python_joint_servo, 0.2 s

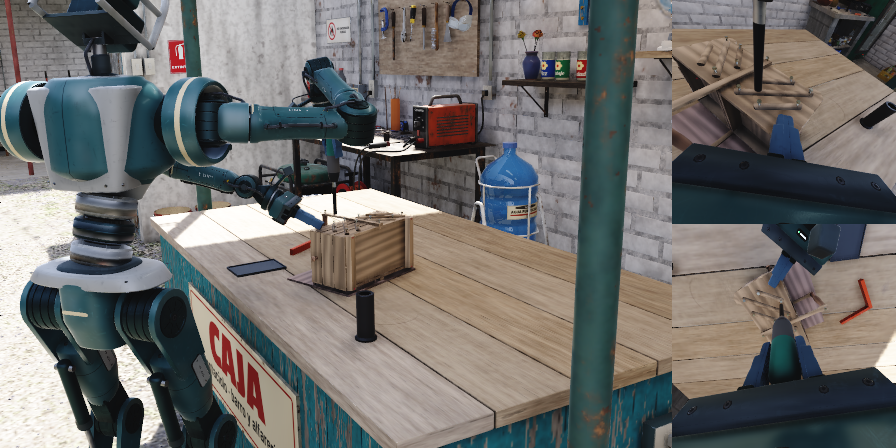R joints 81 61 -62 103 -100 108 -107, 470 -343 349, 13 -10 -99, 58 82 0, 32. L joints 68 -11 -102 64 -98 13 -11, 421 -312 169, 12 -88 -47, -99 -13 -1, 0. Torso joints 453. Base. Camera -1197 -972 599, 91 34 -24, 35 -94 -3
right.servo_j([1.409, 1.062, -1.085, 1.794, -1.748, 1.879, -1.869])
right.gripper.move(0.032)
left.servo_j([1.184, -0.195, -1.773, 1.118, -1.706, 0.224, -0.184])
left.gripper.move(0.000)
torso.move(0.453)
base.move(0.000, 0.000, 0.000)

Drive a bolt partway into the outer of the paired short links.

right.servo_j([1.411, 1.061, -1.084, 1.794, -1.747, 1.881, -1.869])
right.gripper.move(0.000)
left.servo_j([1.184, -0.197, -1.774, 1.116, -1.706, 0.226, -0.184])
